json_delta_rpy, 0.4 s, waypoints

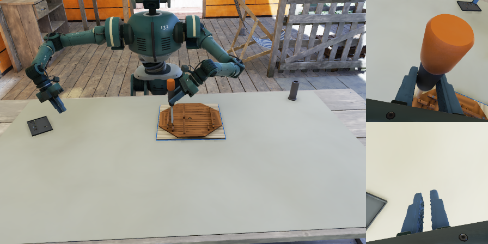R 416 -449 97, 18 42 -89, 2 90 43, 12. L 526 87 196, 14 -78 -60, -98 -17 0, 29. Base. Camera 1610 95 793, -83 3 -55, 5 100 -1

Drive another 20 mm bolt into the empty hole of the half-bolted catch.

{"right": {"position": {"x": -0.9, "y": -81.4, "z": -16.6}, "rotation": {"roll": -11.8, "pitch": 9.8, "yaw": -25.2}}, "left": {"position": {"x": 0.3, "y": 0.7, "z": -6.6}, "rotation": {"roll": 0.1, "pitch": 0.0, "yaw": 0.0}, "grip": 0.00}}
